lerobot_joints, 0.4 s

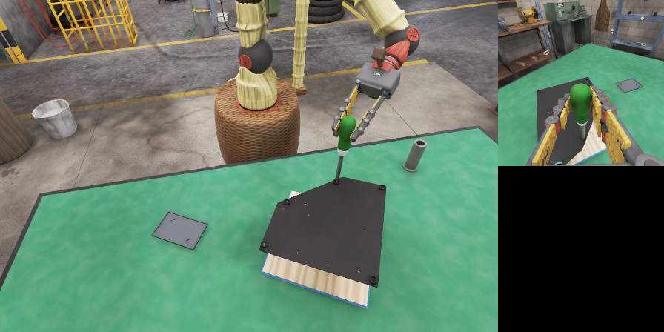R joints -41 -3 36 100 -66 74 -50, 538 124 317, 54 -70 -47, -79 -61 0, 35. Torso joints 136. Base. Camera 1067 -198 776, -71 10 -70, 20 98 -6
{"j1.pos": -41.2, "j2.pos": -3.4, "j3.pos": 35.6, "j4.pos": 100.0, "j5.pos": -66.5, "j6.pos": 74.3, "j7.pos": -50.3, "grip.pos": 27, "t1.pos": 136.4, "forward.pos": 0.0, "left.pos": 0.0, "turn_left.pos": 0.0}

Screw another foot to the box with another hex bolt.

{"j1.pos": -41.2, "j2.pos": -3.2, "j3.pos": 35.8, "j4.pos": 99.9, "j5.pos": -66.6, "j6.pos": 74.2, "j7.pos": -50.1, "grip.pos": 20, "t1.pos": 136.4, "forward.pos": 0.0, "left.pos": -0.2, "turn_left.pos": 0.0}
